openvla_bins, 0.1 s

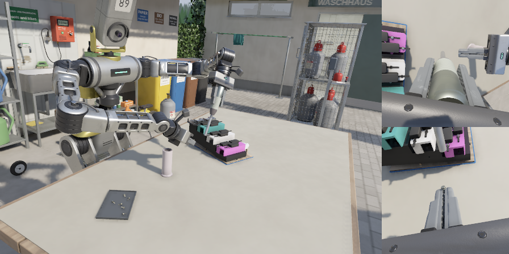R 3 63 1085, 55 38 74, 70 28 -66, 2. L 110 -104 1108, -21 98 -7, -79 -21 -58, 34. Base. Camera 526, 7 -94 -32

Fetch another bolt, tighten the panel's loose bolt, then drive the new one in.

128 128 128 128 128 128 0 122 127 126 124 126 132 55 128 128 128
